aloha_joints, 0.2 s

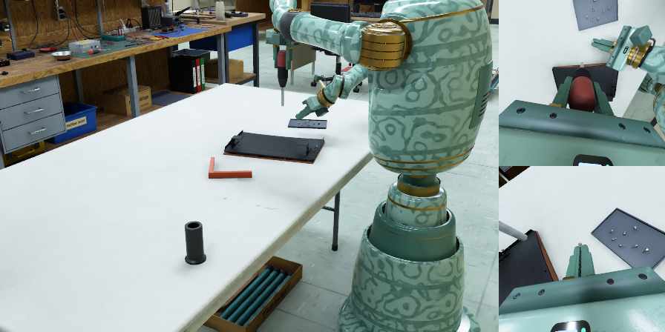R joints 63 43 -95 122 30 -100 -42, 490 -173 64, 77 -7 -63, -20 -97 -13, 2. L joints 102 -16 -82 45 129 -120 8, 530 -109 262, 0 1 -100, -100 9 0, 37. Torso joints 295. Base. Camera -322 1530 648, 48 -79 -38, -86 -51 -2
[1.788, -0.283, -1.431, 0.787, 2.247, -2.103, 0.133, 0.33, 1.099, 0.750, -1.664, 2.122, 0.531, -1.737, -0.739, 0.01, 0.295, 0.000, 0.000, 0.000]

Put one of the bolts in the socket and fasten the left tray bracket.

[1.784, -0.283, -1.432, 0.789, 2.240, -2.097, 0.131, 0.24, 1.046, 0.657, -1.703, 2.077, 0.347, -1.850, -0.692, 0.00, 0.295, 0.000, 0.000, 0.000]
